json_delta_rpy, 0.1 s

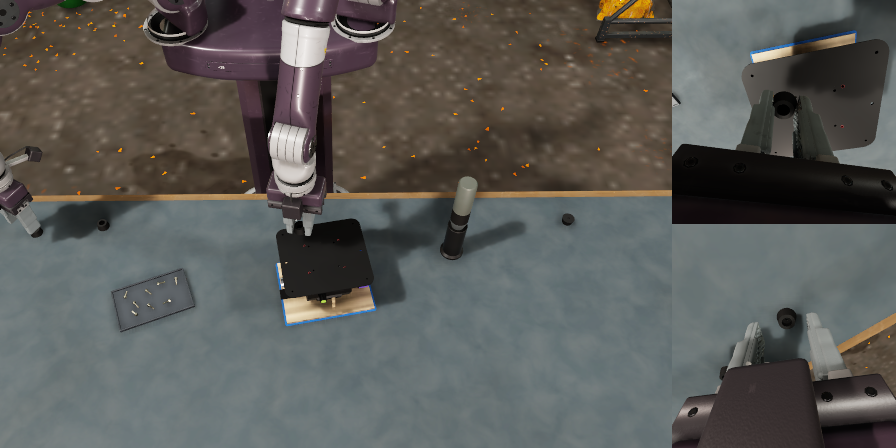R 353 -526 58, 0 0 -100, -51 -86 0, 46. L 455 57 164, -1 0 -100, 20 98 0, 23. Base. Camera 1145 117 1101, -59 1 -81, 2 100 -1

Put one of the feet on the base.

{"left": {"position": {"x": 14.2, "y": 16.2, "z": 0.6}, "rotation": {"roll": 0.0, "pitch": -0.1, "yaw": 1.5}, "grip": 0.19}}
